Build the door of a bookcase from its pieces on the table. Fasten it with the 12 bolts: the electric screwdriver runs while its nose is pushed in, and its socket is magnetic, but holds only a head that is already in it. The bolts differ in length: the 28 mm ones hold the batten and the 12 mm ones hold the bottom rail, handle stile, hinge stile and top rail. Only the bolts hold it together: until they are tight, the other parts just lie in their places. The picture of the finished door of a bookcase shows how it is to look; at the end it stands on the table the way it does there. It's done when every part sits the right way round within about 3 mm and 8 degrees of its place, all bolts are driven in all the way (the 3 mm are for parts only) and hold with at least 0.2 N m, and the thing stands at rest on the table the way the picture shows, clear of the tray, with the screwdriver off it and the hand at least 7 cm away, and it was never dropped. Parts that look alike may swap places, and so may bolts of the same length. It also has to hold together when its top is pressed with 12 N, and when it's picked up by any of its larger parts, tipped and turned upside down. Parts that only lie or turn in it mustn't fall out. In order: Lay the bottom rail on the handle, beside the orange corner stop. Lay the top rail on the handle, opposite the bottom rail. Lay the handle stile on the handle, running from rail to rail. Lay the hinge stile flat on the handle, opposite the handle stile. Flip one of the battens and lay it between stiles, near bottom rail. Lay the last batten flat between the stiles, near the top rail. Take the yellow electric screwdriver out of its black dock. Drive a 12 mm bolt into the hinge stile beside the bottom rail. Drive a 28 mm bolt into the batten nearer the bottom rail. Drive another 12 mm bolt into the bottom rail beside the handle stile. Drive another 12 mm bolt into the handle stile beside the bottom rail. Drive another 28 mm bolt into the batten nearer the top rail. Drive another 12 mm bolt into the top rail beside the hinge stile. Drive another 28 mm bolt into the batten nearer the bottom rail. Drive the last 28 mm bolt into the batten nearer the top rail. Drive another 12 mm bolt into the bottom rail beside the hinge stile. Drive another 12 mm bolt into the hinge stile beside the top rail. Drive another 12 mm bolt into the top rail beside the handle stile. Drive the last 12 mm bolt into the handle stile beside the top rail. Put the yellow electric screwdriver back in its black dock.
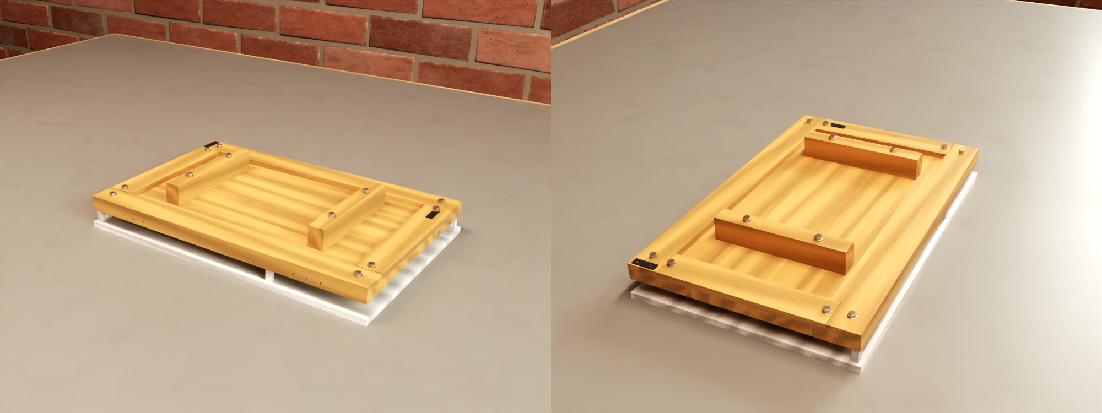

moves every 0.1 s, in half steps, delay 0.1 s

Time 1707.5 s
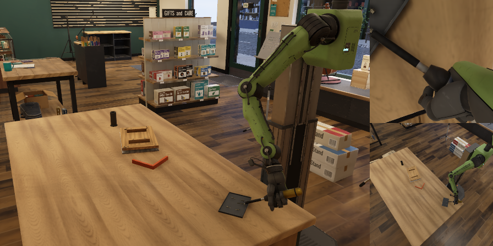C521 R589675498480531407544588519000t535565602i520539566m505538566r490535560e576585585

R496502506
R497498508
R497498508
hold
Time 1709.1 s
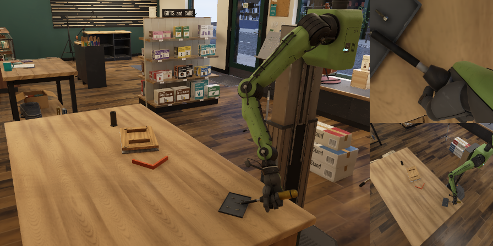C521 R584676499478531408544588519000t535565602i520539566m506538566r490535560e576585584

R488498507
R489498509
R490498508
R490498508i501508491
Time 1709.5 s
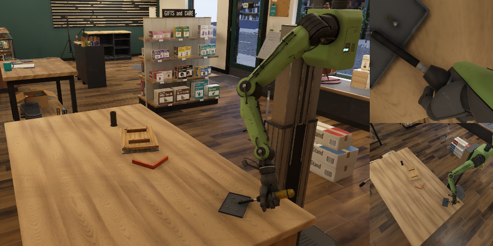C521 R581677500478531408544588519000t535565602i520539566m505538566r490535560e575584584

R490496508
hold
Rm500508495
R502498504
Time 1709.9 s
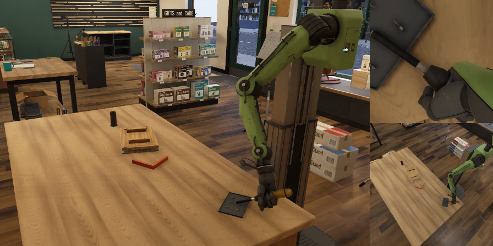C521 R580676500478532408544587519000t535565602i520539566m505538566r490535560e574583584

hold
R502498504502500499500
hold
hold
hold
hold
Ri501508492
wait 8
Rm501508494
hold
hold
hold
hold
Rm500508495
hold
Rm499508495
hold
hold
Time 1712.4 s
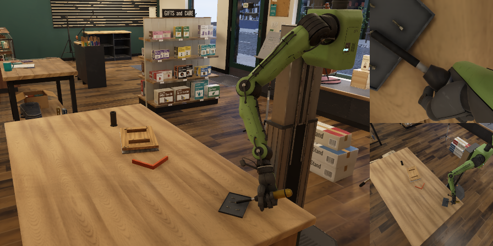C521 R580677500478532408544588519000t535565602i520539566m505538566r490535560e574583584

hold
Rm500508494
hold
hold
hold
hold
hold
hold
hold
Rr500507493
hold
hold
hold
hold
hold
hold
hold
Rm500508495
hold
hold
hold
hold
Rr499508494
hold
hold
Ri501508491
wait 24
Ri500508492
hold
hold
R499498503
R494498500501502497500
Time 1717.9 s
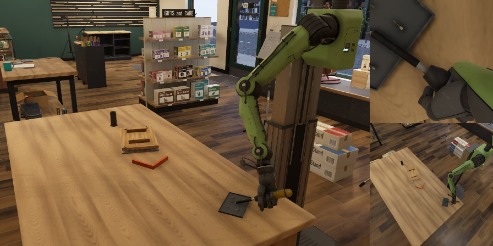C521 R580677500478532408544588519000t535565602i520539566m505538566r490535560e574583584

R490496497501506497500i501508492
R488498496502506499500
R488498496502506499500
R488498498502506499500
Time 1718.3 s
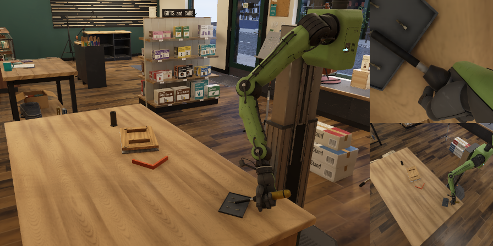C521 R577677499475532409545587518000t535565602i520539566m505538566r490535560e573583583

R490498502501504497500
R492498506
R490498508
R492498507
